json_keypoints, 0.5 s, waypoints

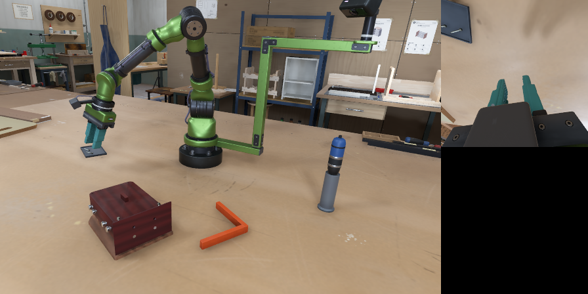R 282 -255 106, 16 -27 -95, 11 96 -26, 29. Camera 928 512 450, -85 -39 -35, -44 90 5
{"arm": {"points": [262.8, -222.8, 220.4, 279.0, -278.9, 112.7, 284.3, -231.7, 100.2]}}

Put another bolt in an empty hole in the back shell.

{"arm": {"points": [231.4, -264.9, 191.9, 223.2, -329.3, 88.2, 256.9, -296.9, 76.6]}}
